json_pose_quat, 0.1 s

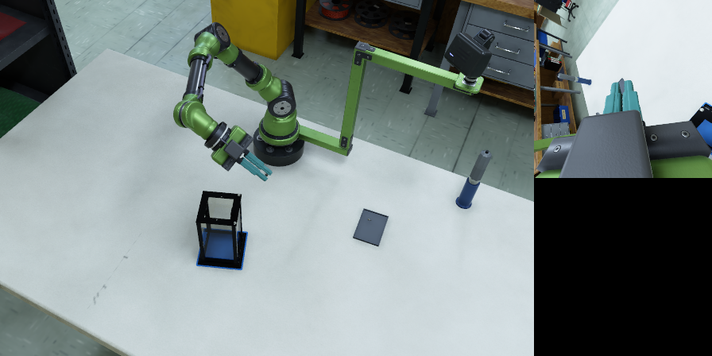R 400 153 359, -8 83 -56, 80 -27 -53, 6. Camera 1149 536 1326, -58 -29 -76, -46 89 1
{"arm": {"position": [0.400, 0.153, 0.359], "rotation": [0.435, -0.778, -0.417, -0.179], "gripper": 0.006}}

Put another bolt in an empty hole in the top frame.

{"arm": {"position": [0.426, 0.115, 0.350], "rotation": [0.482, -0.704, -0.460, -0.245], "gripper": 0.007}}
